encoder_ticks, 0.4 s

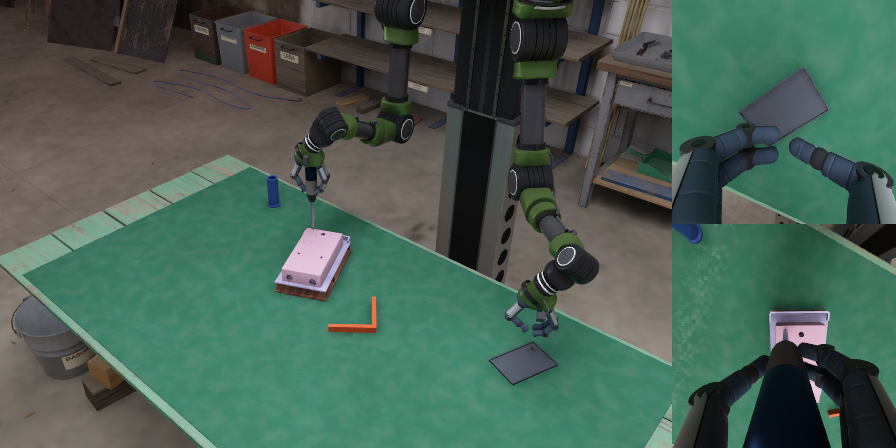R joints -4 -5 122 -37 -97 -128, 438 -263 239, -3 -3 -100, -50 86 -1, 26, tips 0 -21 145, 12 23 146, -12 21 146. L joints 47 11 82 39 -103 79, 428 489 109, 0 0 -100, 50 -87 0, 9, tips 0 13 130, 12 -13 130, -12 -12 130. Torso joints 734. Base. Camera 1633 961 1231, -61 -57 -55, -68 73 -1
1999,1995,3436,1625,943,589,26,0,-21,145,12,23,146,-12,21,146,2580,2173,2979,2495,881,2942,9,0,13,130,12,-13,130,-12,-12,130,734,0,0,2048

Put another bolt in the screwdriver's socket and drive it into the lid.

2000,1990,3429,1626,953,595,11,0,-3,138,12,6,140,-12,8,142,2580,2173,2979,2495,881,2942,9,0,14,130,12,-12,130,-12,-12,130,734,0,0,2048
